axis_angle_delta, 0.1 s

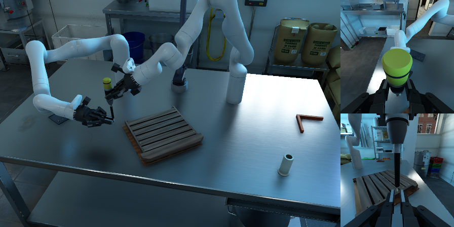R 519 -243 129, 0 99 -16, 100 0 0, 11. L 517 -205 275, 7 -80 -59, -100 -8 -1, 31. Camera 1415 218 914, -78 -15 -61, -19 98 0

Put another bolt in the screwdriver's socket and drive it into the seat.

right position: 0.0 -0.2 0.1; rotation: 0.94 0.31 -0.13 0.2
left position: 0.0 0.0 1.3; rotation: -0.79 -0.48 -0.39 0.1; gripper: 0.0
